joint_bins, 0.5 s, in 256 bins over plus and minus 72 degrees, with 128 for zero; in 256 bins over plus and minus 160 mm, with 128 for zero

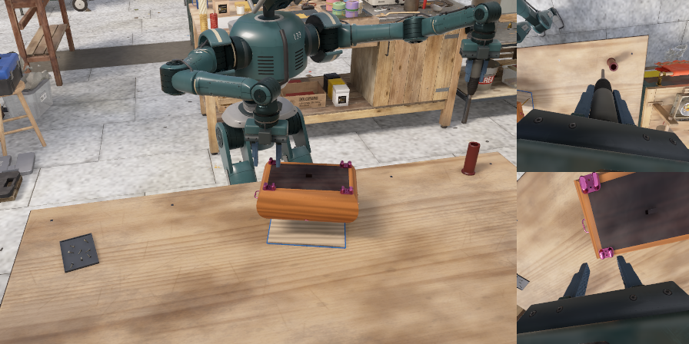R joints 101 42 -95 79 -83 94 -111, 541 -261 273, 0 0 -100, 54 84 0, 50. L joints 99 58 -73 58 80 -113 -34, 504 507 361, 0 0 -100, 54 84 0, 32. Torso joints 401. Base. Camera 1642 -782 994, -78 35 -53, 42 91 -3

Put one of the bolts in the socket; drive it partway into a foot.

128 128 128 128 128 128 128 117 157 130 95 139 151 127 140 0 126 128 128 128
